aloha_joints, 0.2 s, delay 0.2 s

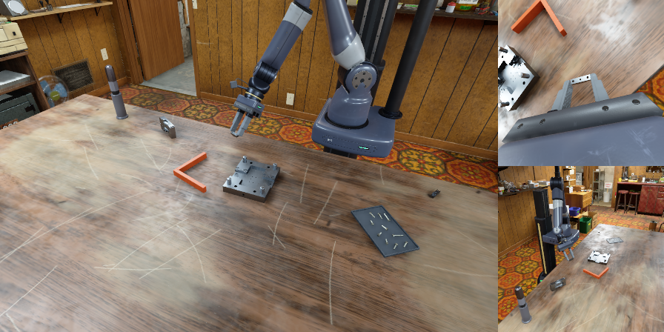R joints 67 36 116 91 25 -118, 313 -343 808, 56 -22 -80, -52 -85 -13, 37. Torso joints 430. Base. Camera 1113 52 1318, -74 -32 -60, -41 91 2
[1.162, 0.629, 2.028, 1.591, 0.439, -2.054, 0.34, 0.430, 0.000, 0.000, 0.000]

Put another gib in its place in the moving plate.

[1.123, 0.609, 1.964, 1.192, 0.417, -1.487, 0.00, 0.430, 0.000, 0.000, 0.000]
